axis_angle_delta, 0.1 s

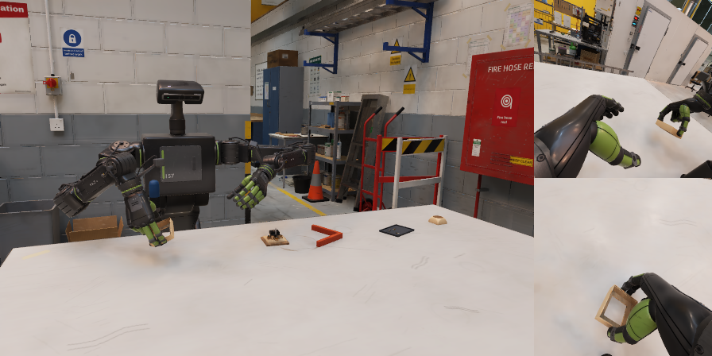R 523 -125 89, -40 46 -80, 88 -6 -47, 64, tips 15 6 124, 24 86 125, 6 86 126, -10 42 56, -22 41 51. L 492 110 166, 3 -83 -56, -99 3 -11, 85, tips 15 2 125, 21 -98 126, 4 -98 126, -12 -99 122, -28 -98 106. Base. Camera 1666 -215 468, -92 34 -19, 35 94 1

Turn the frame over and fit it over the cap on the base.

right position: -0.4 0.8 0.9; rotation: 0.50 0.67 -0.55 9.1; gripper: 5.0; thumb: 0.0 1.4 -0.1; index: 0.0 -0.7 0.0; middle: 0.0 -0.7 -0.1; ring: 0.0 0.0 0.0; little: 0.1 -0.1 0.1
left position: -0.3 -2.6 0.7; rotation: -0.99 0.04 0.15 9.7; gripper: 8.8; thumb: 0.0 0.3 -0.1; index: 0.0 -0.1 0.0; middle: 0.0 -0.1 0.0; ring: 0.0 0.0 0.0; little: 0.0 -0.1 0.0
base: 0.0 0.0 0.0
